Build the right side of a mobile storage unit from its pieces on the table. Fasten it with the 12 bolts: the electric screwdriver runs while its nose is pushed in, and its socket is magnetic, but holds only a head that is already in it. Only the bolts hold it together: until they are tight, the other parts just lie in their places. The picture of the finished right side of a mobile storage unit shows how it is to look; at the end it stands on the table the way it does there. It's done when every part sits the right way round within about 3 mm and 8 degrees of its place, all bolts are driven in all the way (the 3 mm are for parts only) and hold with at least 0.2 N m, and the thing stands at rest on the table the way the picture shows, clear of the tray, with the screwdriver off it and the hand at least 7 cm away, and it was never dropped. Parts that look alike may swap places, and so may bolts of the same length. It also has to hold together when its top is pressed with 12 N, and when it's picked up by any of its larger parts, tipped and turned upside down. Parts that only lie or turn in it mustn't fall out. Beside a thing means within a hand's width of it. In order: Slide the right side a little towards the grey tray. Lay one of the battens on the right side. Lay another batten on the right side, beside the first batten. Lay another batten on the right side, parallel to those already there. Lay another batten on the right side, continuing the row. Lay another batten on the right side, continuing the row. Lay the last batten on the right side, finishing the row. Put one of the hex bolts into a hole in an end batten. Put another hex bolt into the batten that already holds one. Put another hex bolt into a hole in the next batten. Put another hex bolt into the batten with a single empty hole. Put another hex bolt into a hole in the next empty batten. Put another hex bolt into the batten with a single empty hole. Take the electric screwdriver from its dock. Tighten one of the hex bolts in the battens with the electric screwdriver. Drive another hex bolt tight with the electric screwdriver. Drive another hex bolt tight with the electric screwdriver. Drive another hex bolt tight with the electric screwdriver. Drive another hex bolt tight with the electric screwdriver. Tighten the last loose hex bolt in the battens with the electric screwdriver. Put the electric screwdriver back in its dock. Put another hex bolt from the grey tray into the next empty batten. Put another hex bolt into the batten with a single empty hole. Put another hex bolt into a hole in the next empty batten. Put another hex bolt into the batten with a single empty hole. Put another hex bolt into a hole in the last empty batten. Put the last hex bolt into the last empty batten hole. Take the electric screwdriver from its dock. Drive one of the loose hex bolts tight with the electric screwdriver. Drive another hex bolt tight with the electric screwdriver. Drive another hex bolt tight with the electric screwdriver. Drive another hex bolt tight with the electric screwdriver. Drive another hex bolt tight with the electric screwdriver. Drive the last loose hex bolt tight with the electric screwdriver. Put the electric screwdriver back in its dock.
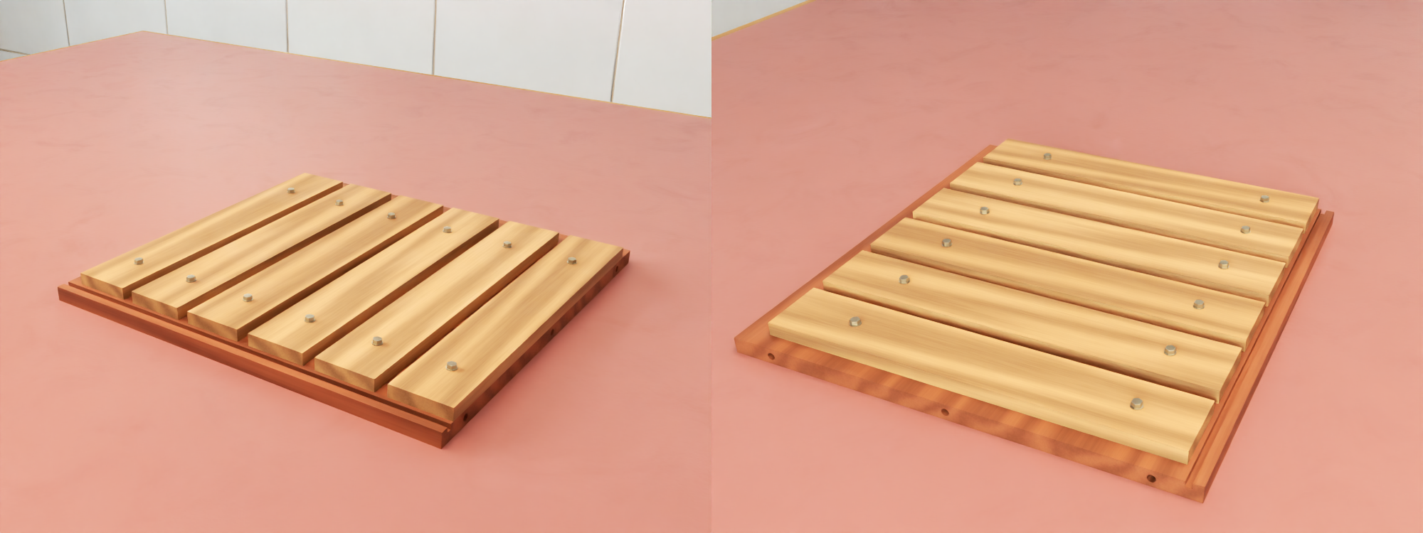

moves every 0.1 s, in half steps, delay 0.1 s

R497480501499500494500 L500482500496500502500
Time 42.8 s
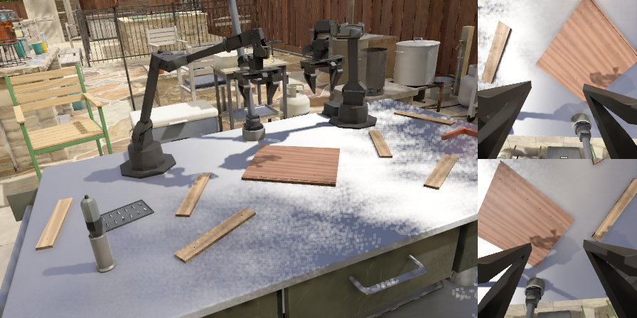C523 R508578534498600501407498464066 L565577558501600502406502465066

hold
hold
hold
hold
hold
hold
hold
hold
hold
hold
hold
hold
hold
hold
hold
hold
hold
hold
hold
hold
hold
hold
hold
hold
hold
hold
hold
hold
hold
hold
hold
hold
hold
hold
hold
hold
hold
hold
hold
hold
hold
hold
L500484500
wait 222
R500482500
hold
hold
hold
hold
hold
hold
hold
hold
hold
hold
hold
hold
hold
hold
hold
hold
hold
hold
hold
hold
hold
hold
hold
hold
hold
hold
hold
hold
hold
hold
hold
hold
hold
hold
hold
hold
hold
hold
hold
hold
hold
hold
hold
hold
hold
hold
hold
hold
hold
hold
hold
hold
hold
hold
hold
hold
hold
hold
hold
hold
hold
hold
hold
hold
hold
hold
hold
hold
hold
hold
hold
hold
hold
hold
hold
hold
hold
hold
hold
hold
hold
hold
hold
hold
hold
hold
hold
hold
hold
hold
hold
hold
hold
hold
hold
hold
hold
hold
hold
hold
hold
hold
hold
hold
hold
hold
hold
hold
hold
hold
hold
hold
hold
E491500
E471500
E450500
E445500
E460500
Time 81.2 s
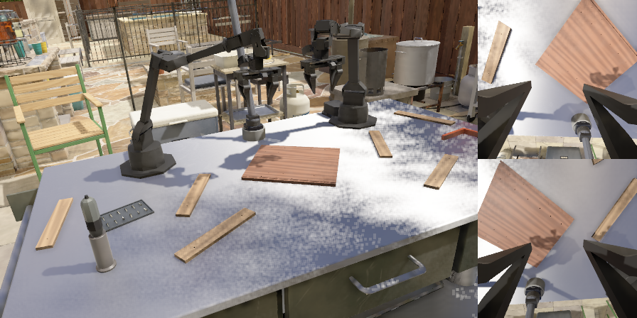C523 R508578534498600501407498464066 L565577558501600502406502465066

hold
hold
hold
hold
hold
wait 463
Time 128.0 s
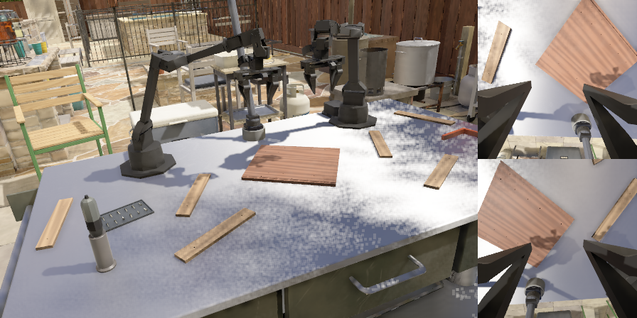C523 R508578534498600501407498464066 L565577558501600502406502465066

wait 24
R494482498498500495488 L503488499495498502484
R487484493498500493500 L507500492496492501500
R472496484498504493500 L514520479494478500500
R449508469499510491500 L522546461493460495500
R428524453499516491500 L530574445491444495500
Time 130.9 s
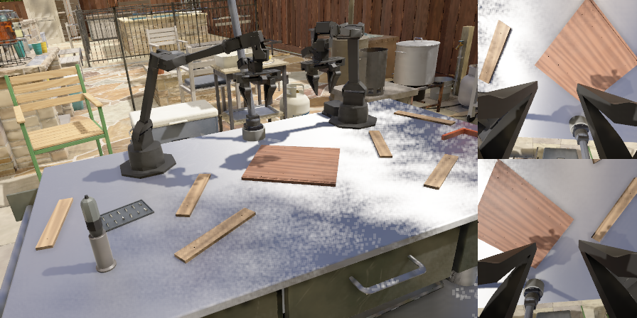C523 R507580534498600501407498465054 L566580557502600501408502460050

R409542440501522492500 L537598437490432492500
R400556436499526491500 L540612436490428492500
R397566438499530491500 L541618438490430492500
R398574440498530489500 L541622440490434492500
R401578443498532489500 L539626439490438492500
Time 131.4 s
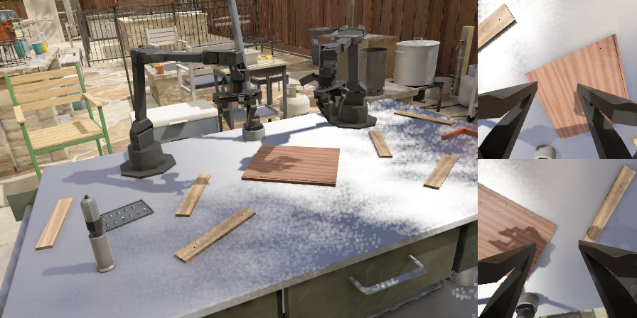C523 R489593522500600502402500480054 L572601545508600498436503423050

R401580445497532490500 L536624441489442494500
R400582447499534491500 L534620446489450494500
R400586452498534493500 L529604455491458495500
R400590454499536496500 L522584468492470497500
R405590457499534497500 L516558480
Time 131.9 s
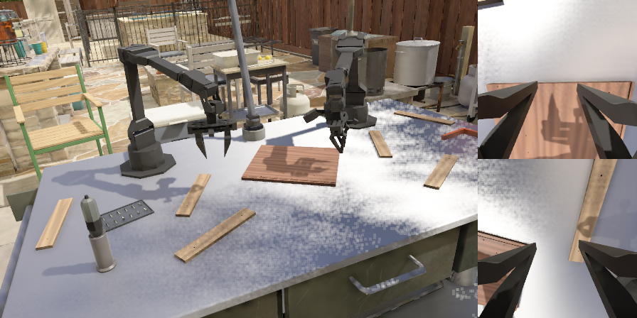C523 R470613512503600503400503503054 L578625535513599497467501405050

R412584462501532498500 L508532488
R424570469499528497500 L507514492
R442552477501522498500
R462534487
L506492496498496499500
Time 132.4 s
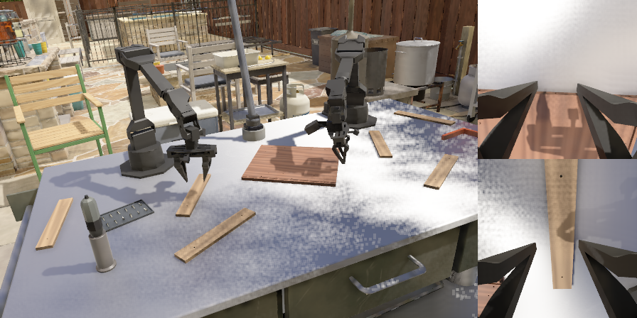C523 R455627506504600503402503522054 L579632534514599496471501404050

hold
hold
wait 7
L503490492
L503494492496498501500
L503500492
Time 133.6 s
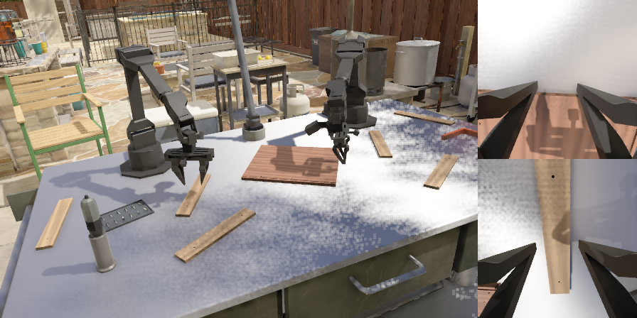C523 R453630505504600503403503524054 L579633534514599497472501404050

L503506492
L501512496
L501514496
L496510499
L489506500497500501500
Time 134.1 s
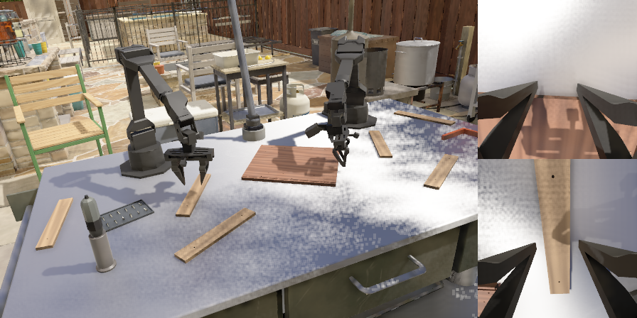C523 R453630505504600503403503524054 L579636534514599496472500404050

L475500504497502503500
L459494507497504503500
L443490511496506505500
L435486515496506505500
L428484517
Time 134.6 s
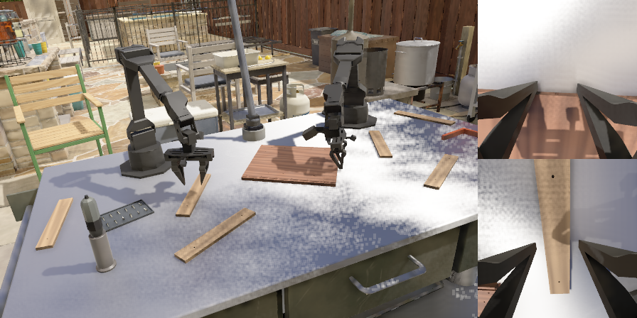C523 R453630505504600503403503524054 L577638535514599496472500404050

L420484520
L413484522
L408484525
L406484526
L403486527
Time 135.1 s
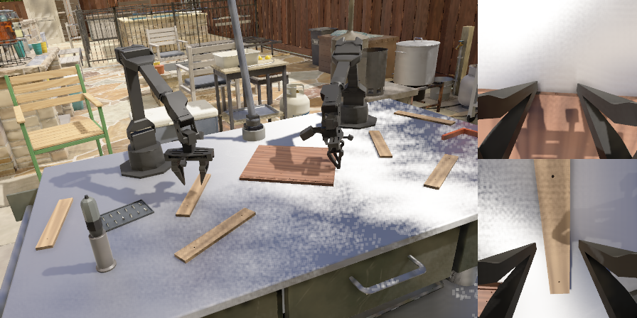C523 R453630505504600503403503524054 L575638536515599496474500404050

L401486528
L399486528
L399486528
L398486529
L396486531
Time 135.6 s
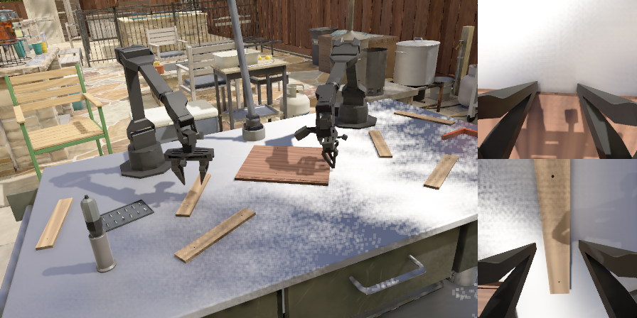C523 R453630505504600503403503524054 L570638537515599496475500403050

L394486534499512510500
L392486534
L392486536
L389486537
L388486539
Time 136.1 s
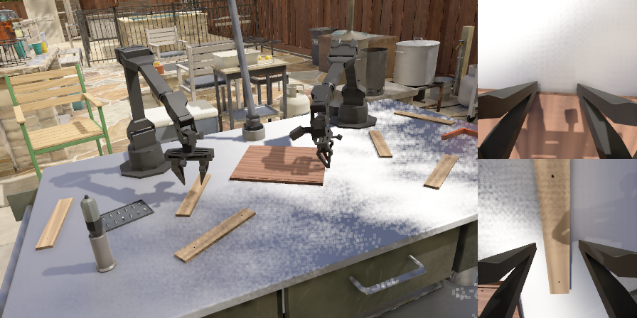C523 R453630505504600503403503524054 L566637538515599496475500403050

L390486541
L390486541
L392486540
L394486541
L399486538
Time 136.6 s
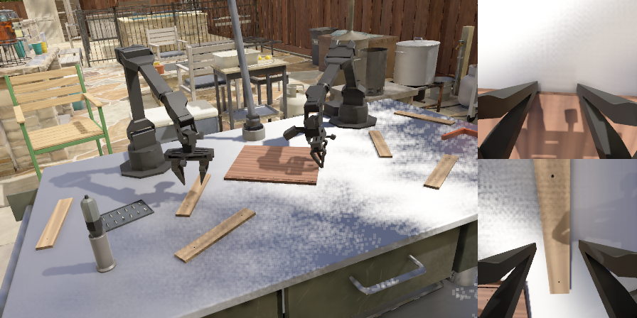C523 R453630505504600503403503524054 L561637539515599496475500403050

L406486537
hold
hold
hold
hold
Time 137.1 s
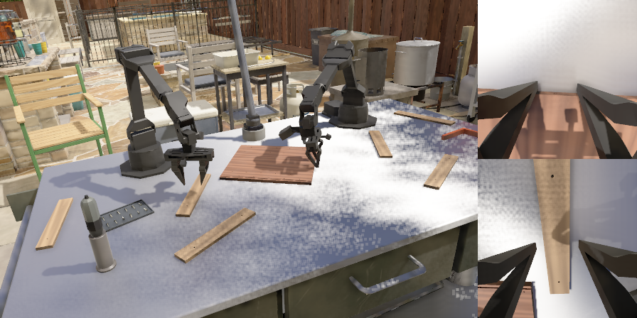C523 R453630505504600503403503524054 L558637540515599496475500403050

hold
hold
L430486528
hold
hold
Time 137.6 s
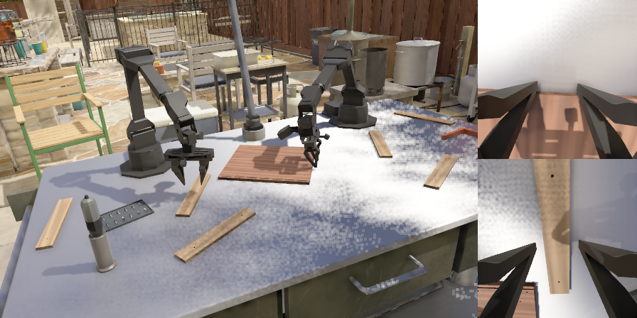C523 R452630505504600503403503524054 L556637541514599496475500403050

hold
hold
hold
hold
hold
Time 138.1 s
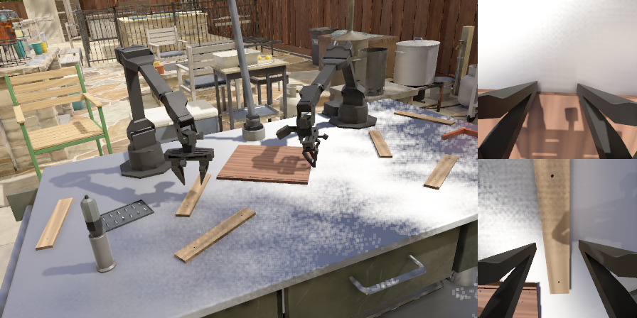C523 R452630505504600503403503524054 L555637541514599496474500403050

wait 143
L453484519
L458482517498508506500
L466480513496506505500
L473480510
L483476505496504505500
L494470498494502504500
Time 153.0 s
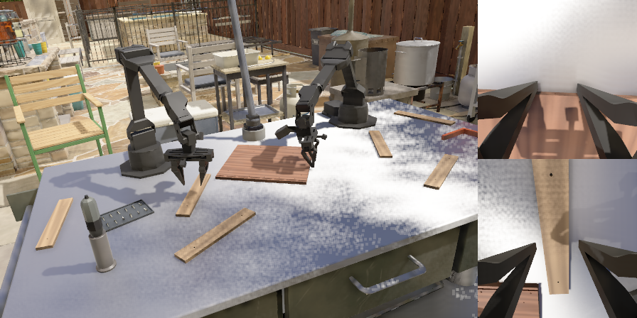C523 R452630506504600504403503524054 L554637541514599496474500404050

L505460493
L511444487492500506500
L518428479492498506504
L536422470491492507500
L557424465492484510500
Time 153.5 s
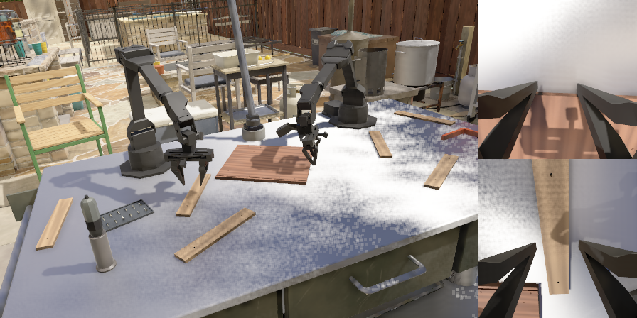C523 R452630506504600504403503524054 L555636541513599496473500404050

L582432455493474513500
L607442449495464515500
L626450445496458518500
L633452443493454519500
L635452444491452518500
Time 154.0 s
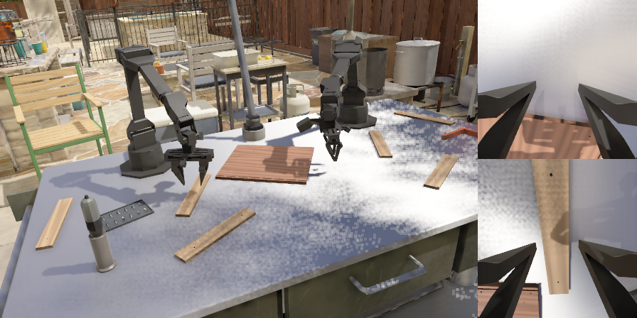C523 R452630506504600504403503524054 L573630534507600499493499400054

L633454450489452517500
L633456454489452517500
L634458457489452517500
L638464458489452517500
L640468459488452517500
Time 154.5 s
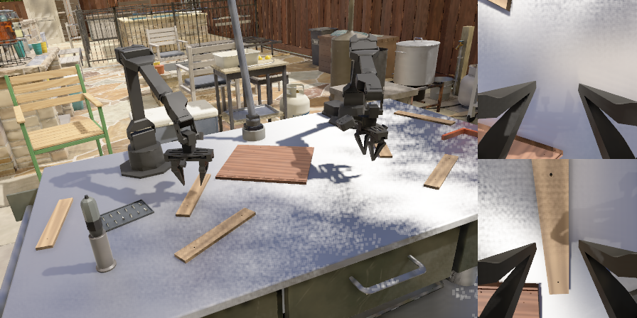C523 R452630506504600504403503524054 L599628526498600498524499403054

L640474459486452516500
L639478461486452514500
L638482464486452514500
L639486467486454514500
L642488470486454514500
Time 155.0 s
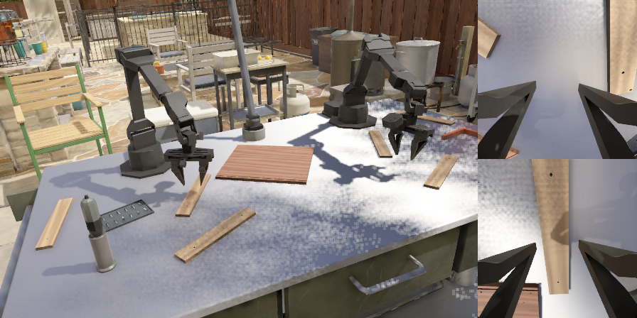C523 R452630506504600504403503524054 L624627521490599493551499414054

L644488473485454514500
L636490476485458512500
L617488480486464510500
L587486482487472506500
L556484486490482505500
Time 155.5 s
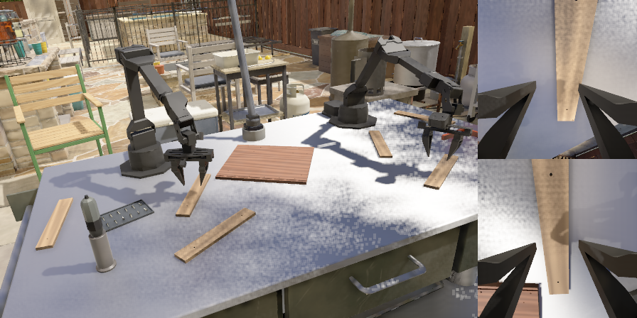C523 R452630506504600504403503524054 L652630518484597483575501433054

L529480485491490501500
hold
hold
L507478487
hold
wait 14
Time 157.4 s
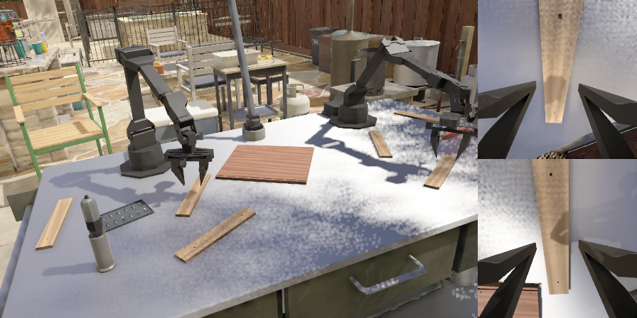C523 R452630506504600504403503524054 L656630517484597481578501437054

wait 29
L505482491
L502490494496500499500
L499502496
L497518497498502499500
L494530498
L492532499
L492524497
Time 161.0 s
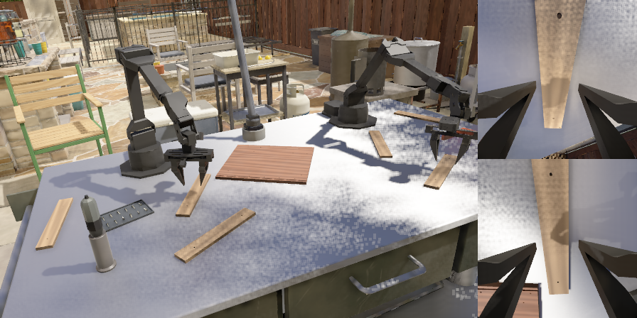C523 R452630506504600504403503524054 L657633517484597481578500437054

L493514495
hold
hold
hold
hold
hold
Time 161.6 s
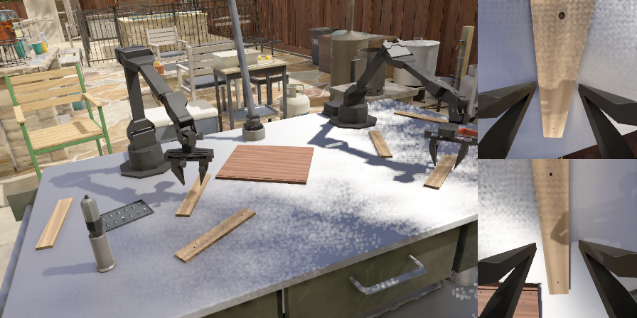C523 R452630506504600504403503524054 L656638518484597481578501438054

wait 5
L493490495496502501460
L494490494496502501460
L496488494496502501460
hold
hold
L498486495498502499460
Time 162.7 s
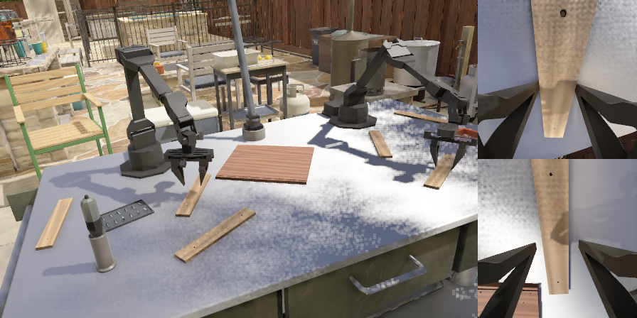C523 R452630506504600504403503524054 L656638518483597481578501437042

L498486495498502499490
L498486495498502499490
L498486495496502499490
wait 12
L498478493
R504492495 L497468490494502498500
L496444488492502499500
L493414485489504500500
L476390483485510507500
L454372479478518515500
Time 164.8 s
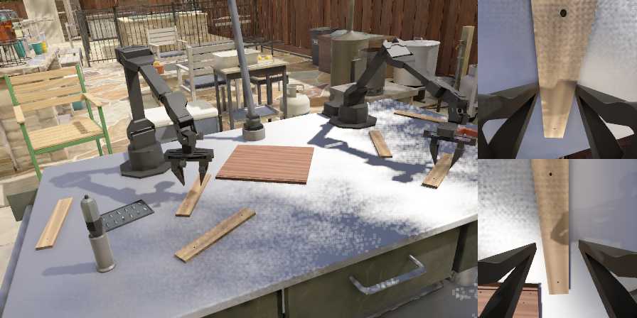C523 R452630506504600504403503524054 L655637519482597482577503437041

L421376482473530529500
L390390486471540540500
L365400490467546550500
L351406495465550557500
L347408500461550561500
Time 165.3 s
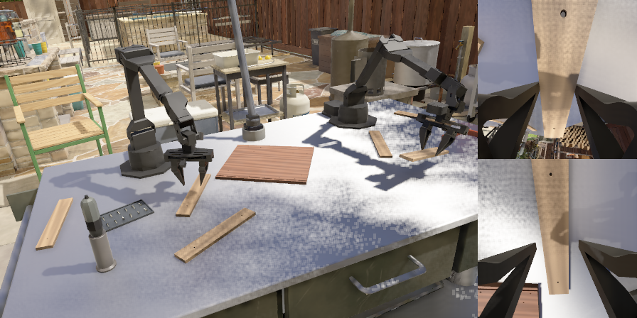C523 R452630506504600504403503524054 L638623517455586478559510420041

R506490496497500497500 L346408504459548562500
R520478497494502492500 L347414507456542563500
R540460500493506483500 L347420507458540564500
R569436508493510472500 L350422510457536565500
R598412516491514459500 L352424515457534565500
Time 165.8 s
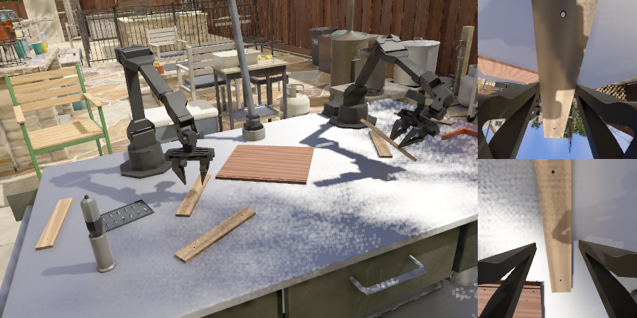C523 R454629507507600504404505526054 L610612519418554480527506404041

R617398523494516451500 L356434523459528568500
R623394529497516448500 L359436526459524568500
R626390534502518446500 L360436530459518568500
R626386539506518447500 L361436531459514566500
R625382543513516447500 L362438536459508566500
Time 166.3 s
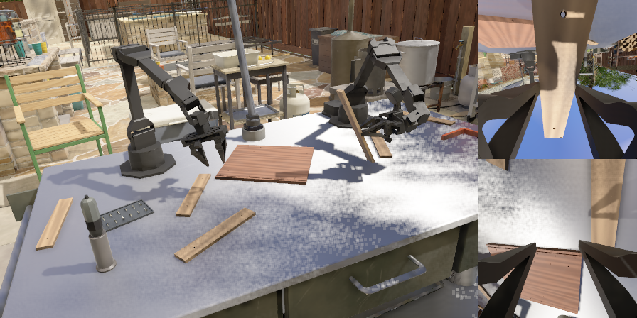C523 R474615513535594503412531537054 L583602523401509488511486402041

R624380546516514448500 L366440537460502564500
R622384550522514451500 L368442542460496564500
R623390553526514452500 L372444543461490562500
R624396557529514453500 L376444549461486561500
R626402558534512457500 L379444552462480559500
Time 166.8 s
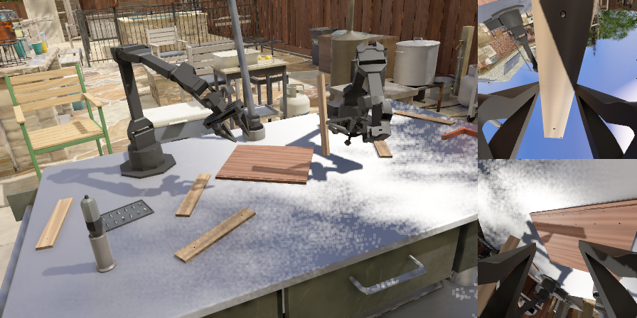C523 R497597523561578511429548552054 L557593531407465492521465409041

R623402559538512458500 L387446553463476557500
R623400559542512460500 L397448550464472553500
R613402558543510464500 L418456541472476543500
R602408553541508468500 L443466528480480531500
R580420544535506474500 L470472513
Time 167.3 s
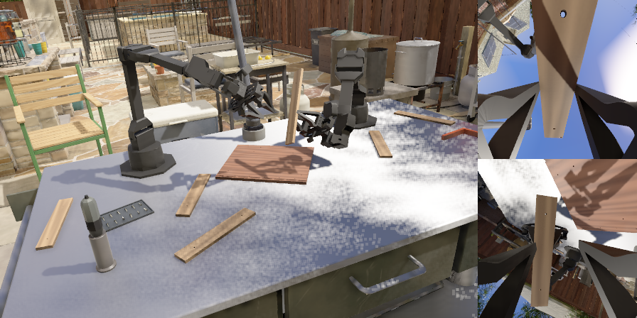C523 R519583535578557524445546570054 L535587541424435490547457423041

R559436532524506479500 L490474503490492511500
R536452517516504485500
hold
R512470502
R508472501
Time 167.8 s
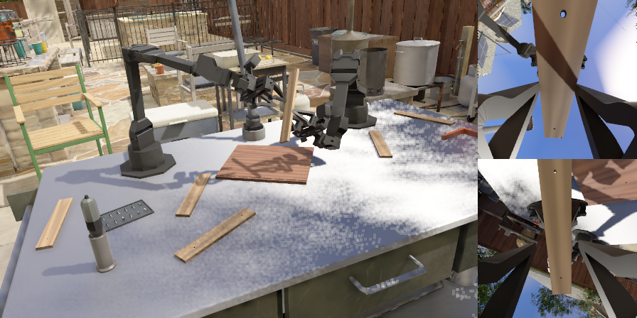C523 R527576540584546530451539578054 L533586542428432488552458426041

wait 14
R508476501498500495500
R509478503
R515482505
R524486511
R529492515
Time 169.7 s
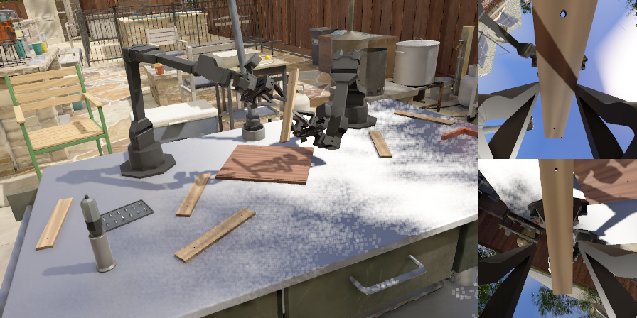C523 R528576540584546529451540578054 L533586542428432488552458426041

R534494518500498494500
R532494518
R531490515
R524486509
R519480507
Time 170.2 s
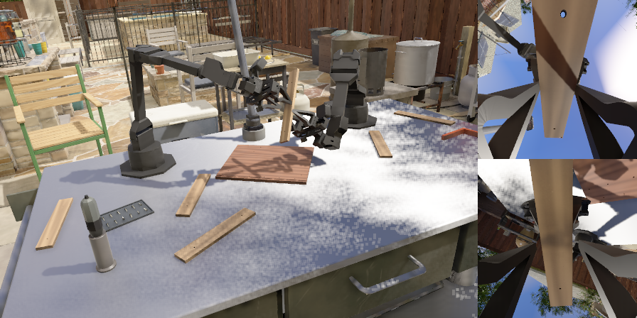C523 R532580542583546530450539578054 L533586542428432488552458426041

hold
hold
hold
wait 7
R508474503496500492460
R508474503496500492460
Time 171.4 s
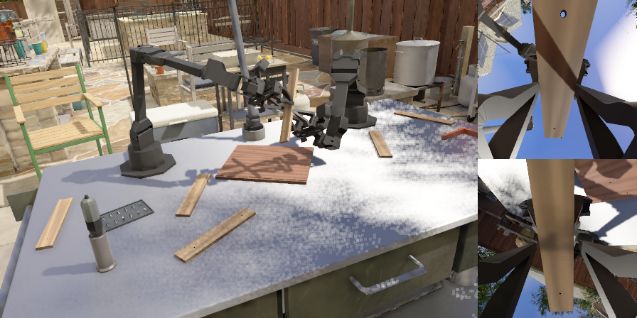C523 R534581543583546530450539578054 L533586542428432488552458426041

R508474503498500493460
R506476502498500493490 L500478500
R506476502498500493490
R506476502498500493490
L500478500
R506476502 L500478500494498504500
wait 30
L500478500494498504514
R506474502 L500478500494498504513
hold
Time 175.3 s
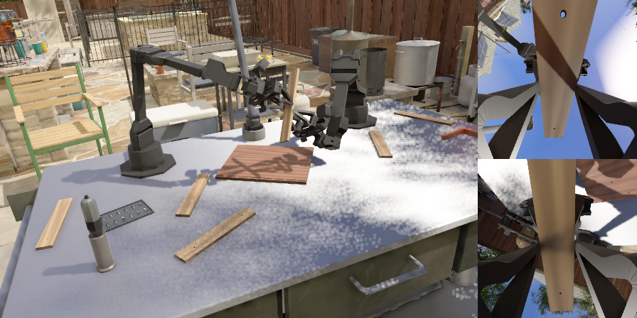C523 R534580543584546530451539578041 L533586542428431488552458426041

R506472502498500493500
hold
L499482502
L503484503495500502500
L513492507
R506474502 L526502509497500501500
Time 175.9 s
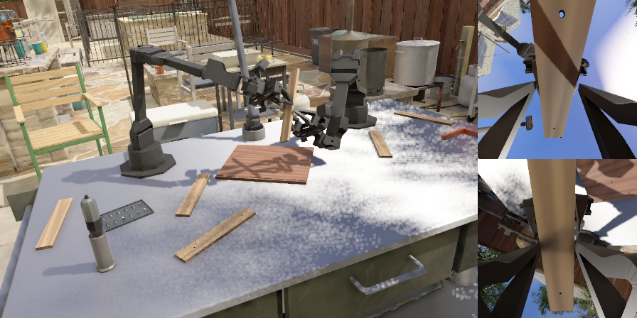C523 R534580543584545530451539578041 L533586542428431488553458426054

R497480508497498497500 L546510514496500499500
R485488514492494504500 L564512517494500494500
R463510527488488517500 L581498523488506481500
R441532540480480531500 L589476530480512467500
R422550551472474543500 L597456537469518451500
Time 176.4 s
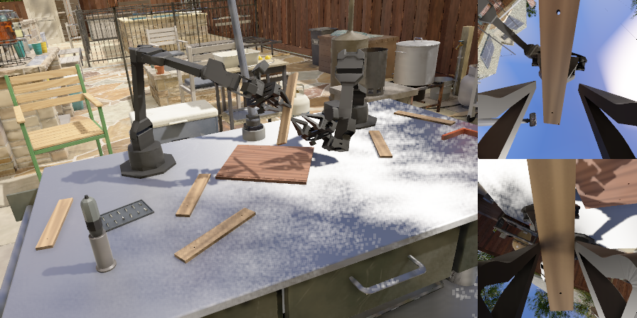C523 R532584544580552531446538575041 L541592545423436491547454425054

R408568554466470554500 L600454542463520438500
R401588550461468561500 L599462544457518425500
R399602540460468564500 L597470543452516419500
R401606535457468565500 L593476542451514419500
R406608532456470565500 L590482541449512418500
